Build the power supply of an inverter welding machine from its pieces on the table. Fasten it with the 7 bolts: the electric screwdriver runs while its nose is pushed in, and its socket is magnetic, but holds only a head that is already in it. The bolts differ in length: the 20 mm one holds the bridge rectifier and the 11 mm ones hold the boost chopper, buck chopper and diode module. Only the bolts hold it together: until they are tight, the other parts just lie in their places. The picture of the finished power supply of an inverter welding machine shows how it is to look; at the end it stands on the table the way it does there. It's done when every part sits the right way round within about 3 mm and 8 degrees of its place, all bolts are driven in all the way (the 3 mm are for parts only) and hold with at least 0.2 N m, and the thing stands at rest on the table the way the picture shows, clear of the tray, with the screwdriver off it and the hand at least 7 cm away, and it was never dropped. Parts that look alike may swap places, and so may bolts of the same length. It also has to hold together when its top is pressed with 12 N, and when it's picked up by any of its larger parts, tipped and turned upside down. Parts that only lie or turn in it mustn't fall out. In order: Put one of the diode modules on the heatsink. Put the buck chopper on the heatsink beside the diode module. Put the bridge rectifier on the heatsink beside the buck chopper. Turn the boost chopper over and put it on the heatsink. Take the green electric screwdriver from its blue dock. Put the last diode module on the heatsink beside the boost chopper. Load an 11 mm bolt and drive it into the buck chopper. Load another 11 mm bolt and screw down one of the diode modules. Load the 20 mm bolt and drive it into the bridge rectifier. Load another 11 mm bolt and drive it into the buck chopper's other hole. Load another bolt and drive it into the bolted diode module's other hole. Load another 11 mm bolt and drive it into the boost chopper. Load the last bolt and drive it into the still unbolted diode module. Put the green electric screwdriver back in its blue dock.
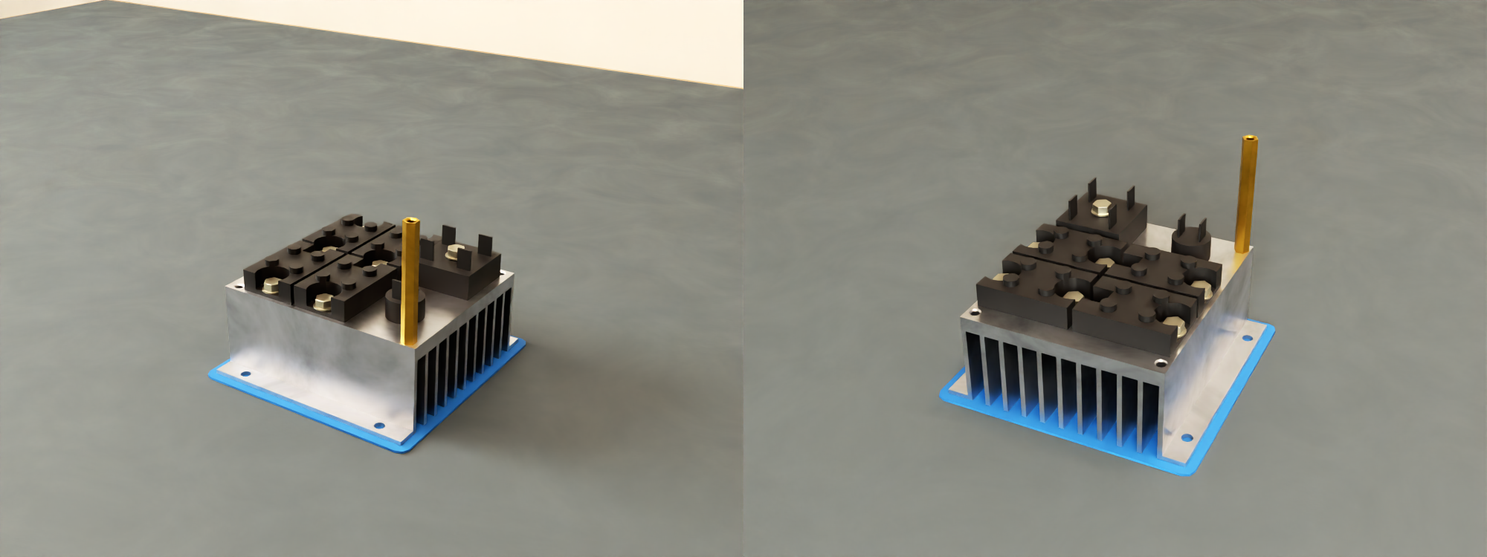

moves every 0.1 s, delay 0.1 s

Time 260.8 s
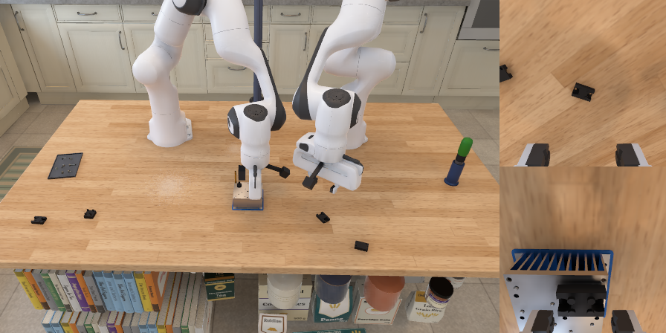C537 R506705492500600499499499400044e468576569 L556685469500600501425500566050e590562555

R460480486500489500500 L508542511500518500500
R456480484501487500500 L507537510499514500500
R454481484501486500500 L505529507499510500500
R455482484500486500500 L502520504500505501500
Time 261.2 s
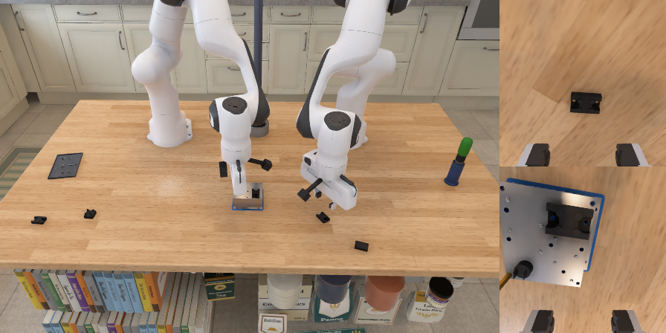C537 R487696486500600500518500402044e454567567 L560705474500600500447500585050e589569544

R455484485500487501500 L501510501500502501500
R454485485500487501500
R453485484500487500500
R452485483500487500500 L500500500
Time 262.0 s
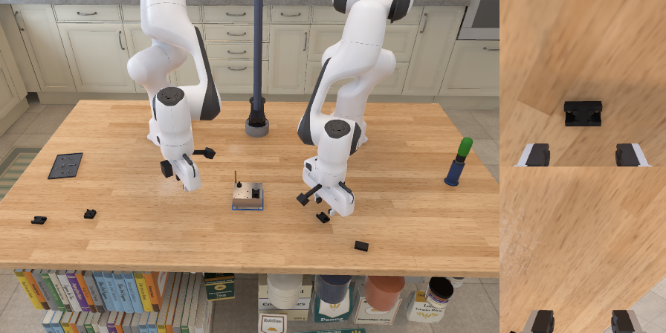C537 R448682473500600500556500417044e433561567 L560709475500600500450500586050e589570542

R461485488500489500500
R470488490500492500500
R482494494500496501500
R493498498500499501500
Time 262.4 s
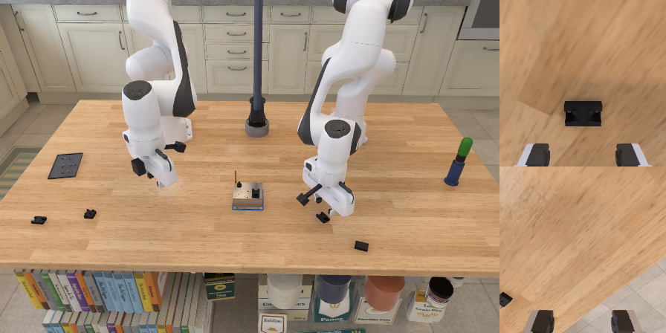C537 R432676469501600500568500427044e429560567 L560709475500600500450500586050e589570542

R499500500
hold
hold
hold
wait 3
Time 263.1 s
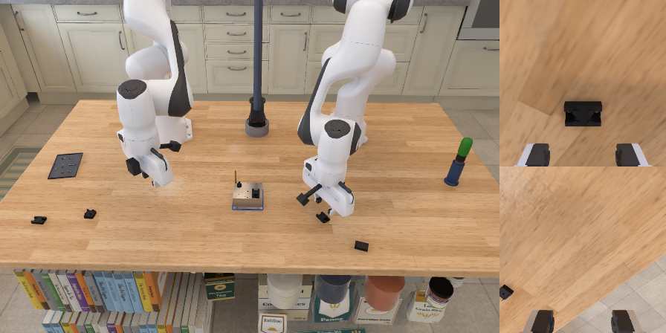C537 R431676468500600500568500427044e429560567 L560709475500600500450500586050e589570542

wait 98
L500503500
L501509500
L501514500
L500517500
L499518500
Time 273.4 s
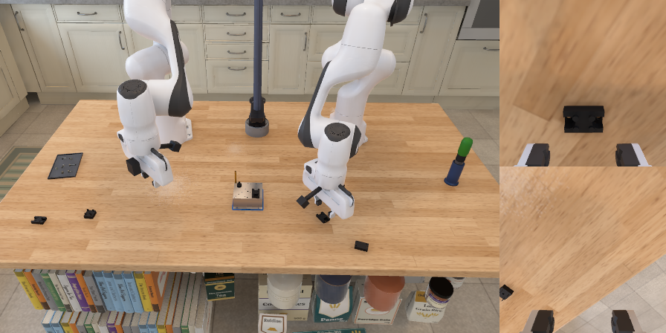C537 R432676468500600500568500427044e429560567 L561713474500600500450500586050e588573538

L499517501
L499513502
L500508501
L500504500
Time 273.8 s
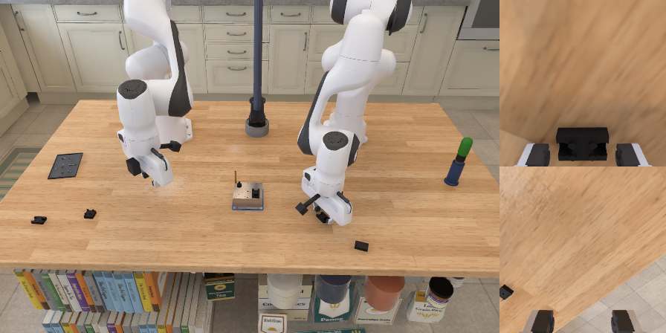C537 R432676468500600500568500427044e429560567 L560719475500600500450499586050e586576534

L500501500
hold
L500500500500500500482
hold
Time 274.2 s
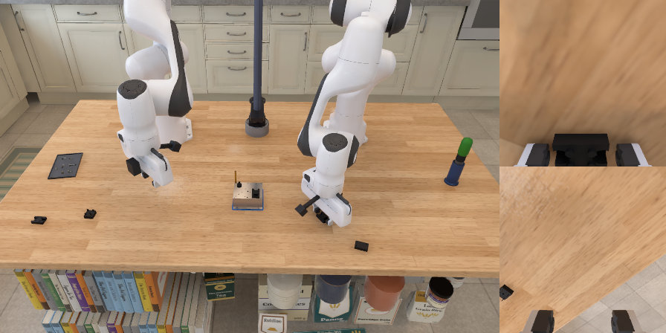C537 R431676468500600500568500427044e429560567 L560720475500600500450500586050e586577534

hold
hold
hold
hold
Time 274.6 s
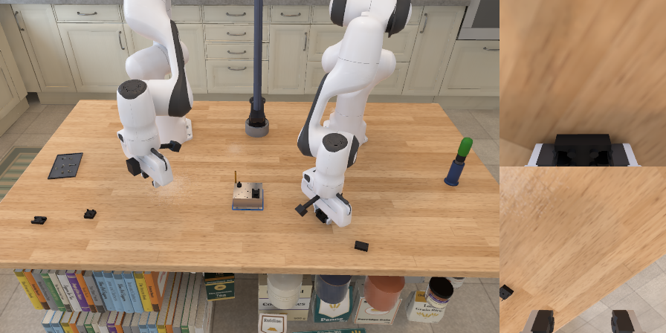C537 R431676468500600500568500427044e429560567 L560720475500600500450500586038e586577534

hold
L500500500500500500490
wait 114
R498501500500497500503 L500497500
R493505500500490501500 L499492500
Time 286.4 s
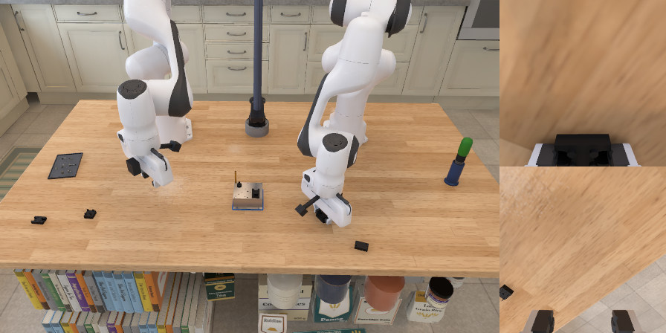C537 R431676468500600500569500427044e429560567 L560720475500600500450500586037e586576534

R486509502500482502495e505502496 L498487500500504500500
R480512504501475503500 L495485501500511499500
R476512505501471504500 L490485503500518499500
R474514506502469504500 L485487505500525500500
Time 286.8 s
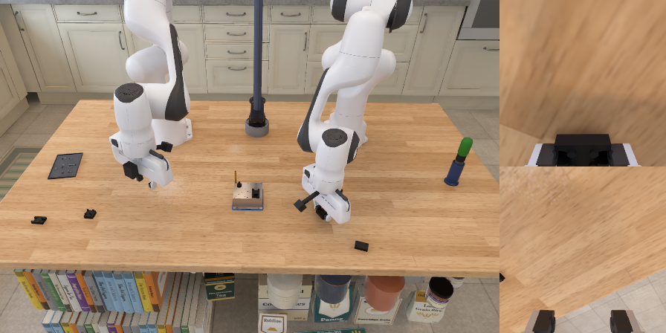C537 R425679469497600501587503451042e430561565 L559714475500600500459500591037e587573538

R474514506503468504500 L483489506500530500500
R473515504503468504500 L482492505500532500500
R473515504503468504500 L481493505500532500500
R472515505504468504500 L482494504501532501500
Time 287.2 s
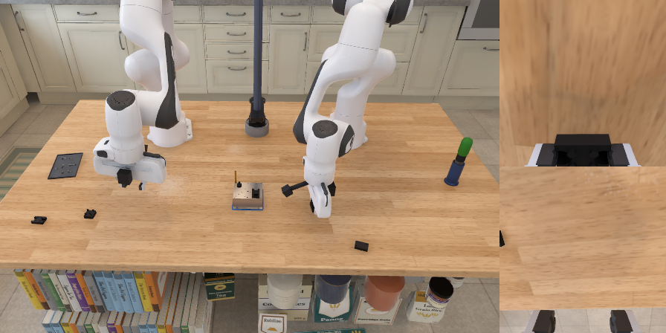C537 R414686472490600502599510497042e430562562 L551710478501600500503500600037e588571540

R473514505504468503500 L482494504500532501500
R473515507504468503500 L483495505500532500500
R473514507505468503500 L481495506500533500500
R472514507506468504500 L480493506500533500500
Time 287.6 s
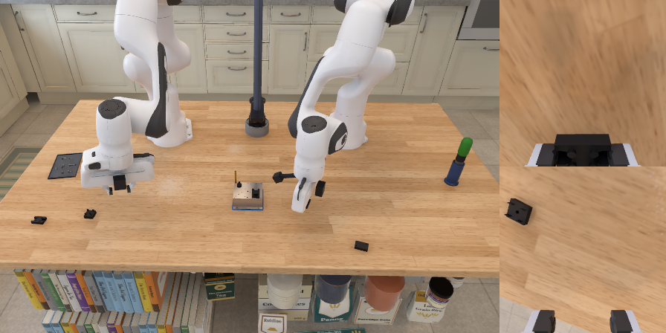C537 R402692474485599502589513545042e429564557 L544708480500600499550500587037e589571541

R473513506506469504500 L479493507500532500500
R473513506506469503500e498506488 L480494505500532500500
R474513505507469503500 L482496505501532500500
R474513505507469503500 L483497505501532500500
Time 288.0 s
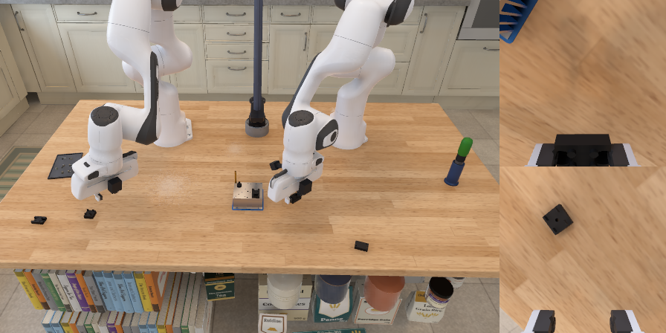C537 R391698477479598503557510582042e427567552 L535705482500600499585500552037e590571541

R475514504507471503500 L482496505500532500500
R477517503507475503500 L482495506500532500500
R481517502505482502500 L481495506500532500500
R487516502503489501500 L481496506500533500500
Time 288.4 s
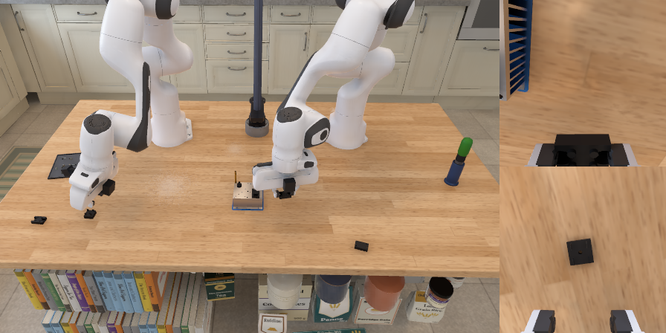C537 R381704479473596504519501598042e425571546 L528703485500600499600500506037e590572540

R492512502 L481497506500533500500
R498506501500499500500 L481497505501532500500
R499501501 L481498505501532500500
L482498505500532500500
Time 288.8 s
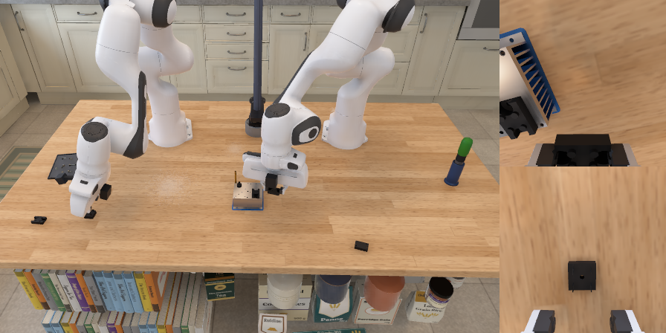C537 R378708479473596504513499599042e424573543 L520702487501600499593499463037e590573538

L482499506500532501500
L481498507500532500500
L482499506500532500500e497506494
L481499505500532500500
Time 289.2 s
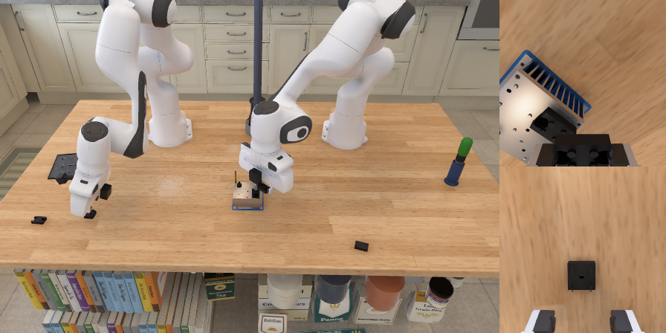C537 R378708480473596504513500599042e424572543 L512701490500600499560499420037e590576534

L481500506500532500500
L481500506500532500500
L483502506500528500500
L487506504500522500500
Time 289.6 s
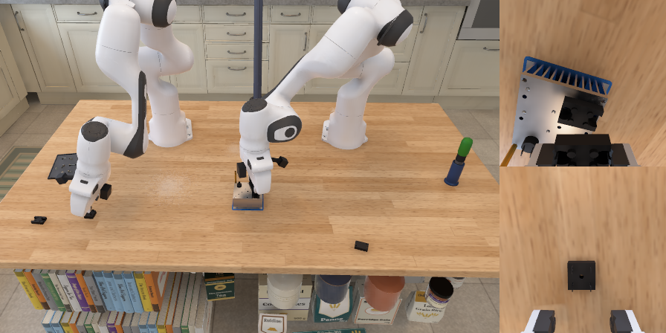C537 R378708479473596504513500599042e424572543 L505701492500600499522499402037e589579531

L491510503500515500500
L496512501500508500500
L499510500
hold
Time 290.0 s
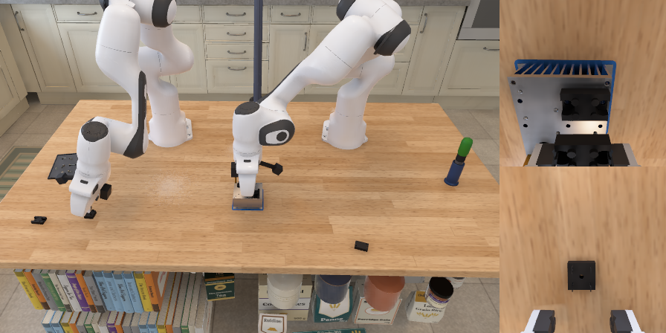C537 R378708479473596504513500599042e424572543 L501705494500600500497500400037e588583527

L500501500
L500500500500500500500
hold
L500500500500501500500
hold
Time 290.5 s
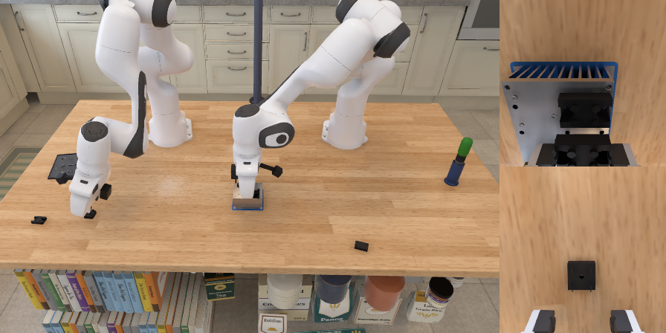C537 R378708479473596504513500599042e424572543 L501706494500600499497499400037e587584527

hold
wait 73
R498504500
R495508500
R493512500 L500502500
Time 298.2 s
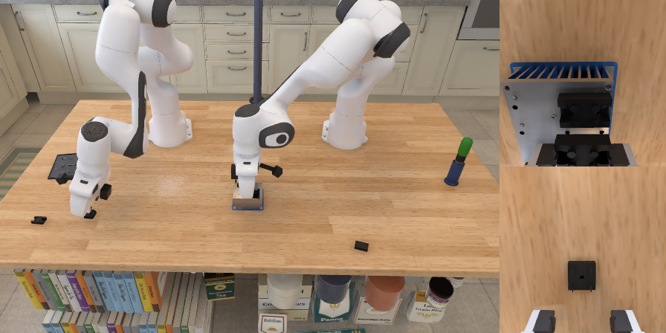C537 R377709479473596504513500599042e424573542 L501706494500600499496499400037e587584527

R493514500 L499504499
R494515500 L499506499
R494513500 L500506500
R496511501 L500505500
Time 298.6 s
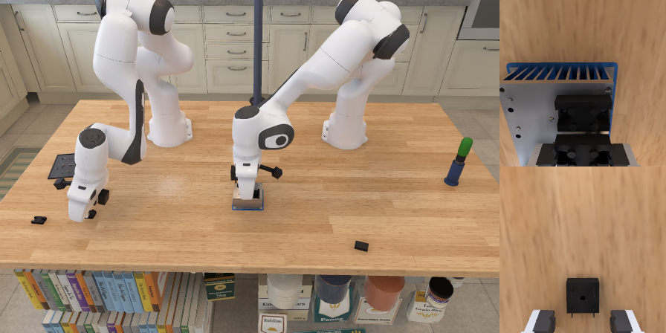C537 R375715479473596504513500599042e422578537 L501708493500600500496500400037e587585526

R497509501 L500504500
R499506500 L500504499
R500504500 L500503500
L500502500500499500500
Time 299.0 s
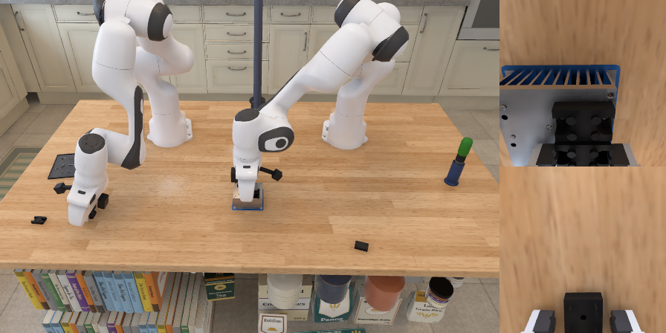C537 R373718480473596504513500599042e422579535 L501709493500600499496499400037e586586525

R500501500 L500502500
hold
hold
R500499500500499500481
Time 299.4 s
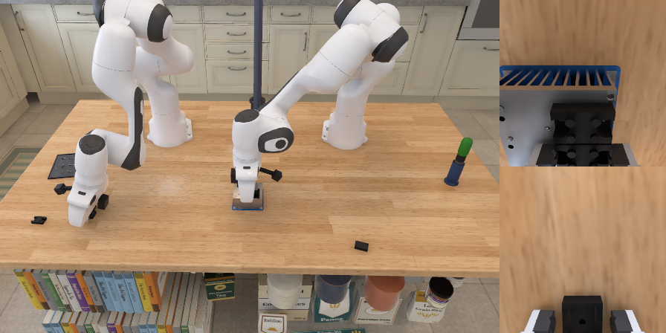C537 R373719480473596504513500599042e421580535 L501710493500600499497499400037e586586525

hold
L501502500
hold
hold
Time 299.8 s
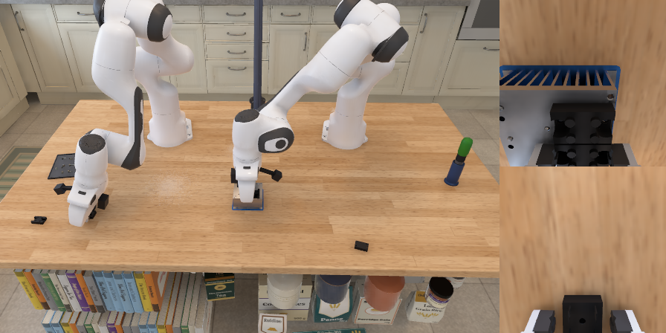C537 R373719480473596504512500599042e421580535 L501710493500600499497499400037e586586525

hold
hold
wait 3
R500500500500500500490
hold
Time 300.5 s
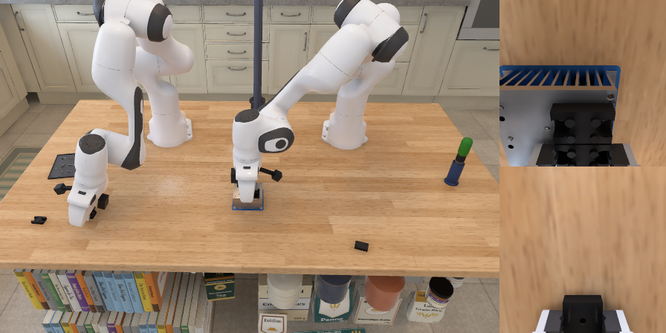C537 R373719480473596504512500599028e421580535 L501710493500600499497499400037e586586525

hold
L500501501
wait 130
L500501500500500500514
L500501500500500500506
hold
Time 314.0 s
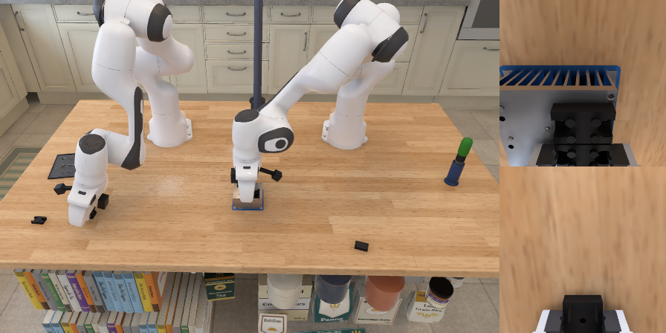C537 R373719480473596504512500599028e421580535 L501710493500600499497499400038e586586525

hold
R500499500
R502495500
R505489500
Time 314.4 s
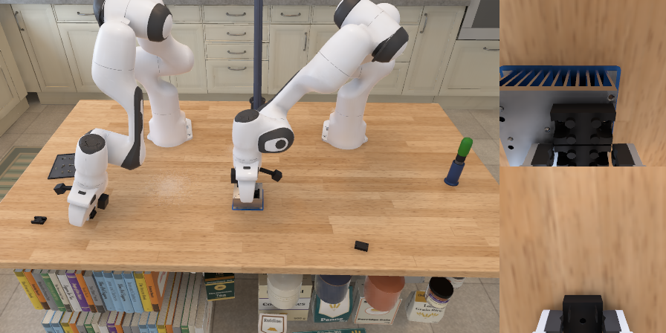C537 R374718480473596504512500599028e422579536 L501710493500600499497499400043e586586525

R513485501
R523483503 L500499500
R535485504500499500500 L500496500
R544487505e521487519 L501492500
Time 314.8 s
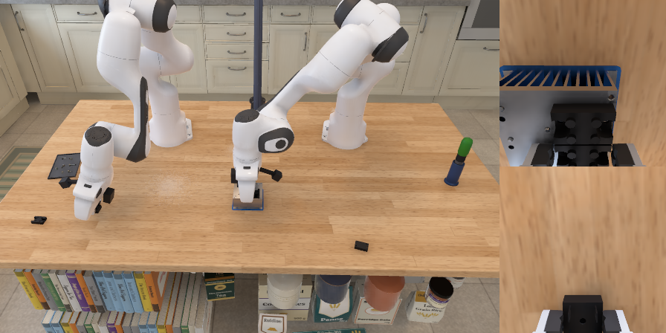C537 R383711481473596503511500599028e426573542 L501709493500600500497500400043e586586525

R549490506 L503488498500496500500
R550491507500499500500 L507486496500490500507
R551492508 L512486493500483500500
R552492508501498500500 L516489490500476500500
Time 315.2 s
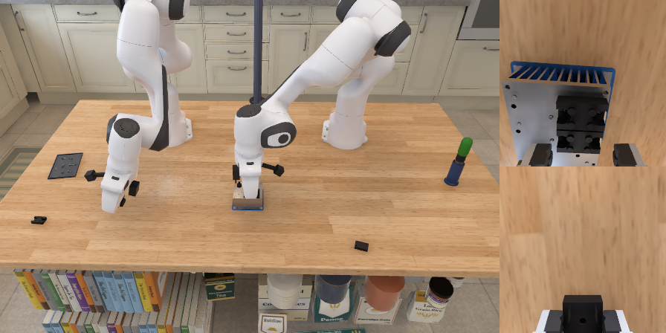C537 R404707483473596502510501599028e434569551 L503704492500600499511499401050e589582529

R551491506 L519493488500471500500
R549491505 L520496488500468500500
R550492506500499500500 L521498489500468500500
R552494507500498500500 L522500489500468500500
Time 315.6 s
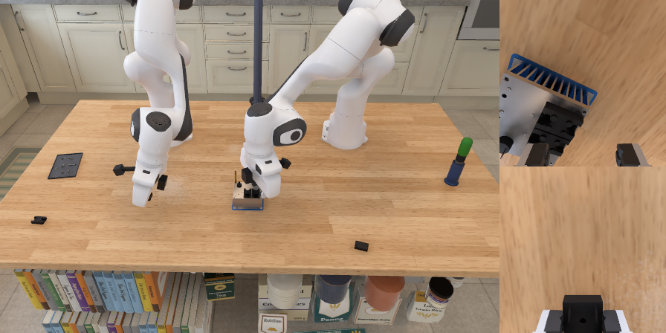C537 R423704485472596502509500600028e437566556 L510702487500600499549499413050e590578531

R553494506e513498512 L522499488500468500500
R552495505 L523498487500467500500
R551496504500498500500 L523497486500467500500
R550497505 L523498486500468500500
